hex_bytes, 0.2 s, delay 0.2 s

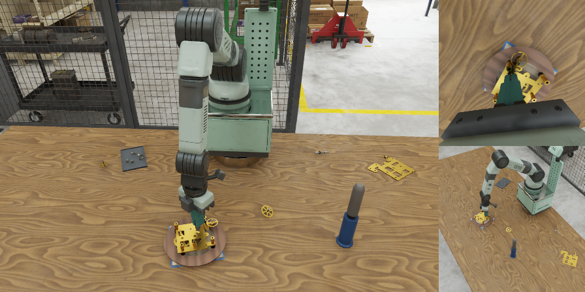R -86 750 693, 0 100 0, 76 0 -65, 2. Camera 806, -2 57 82, 100 3 0

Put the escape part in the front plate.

800800809800800800F59
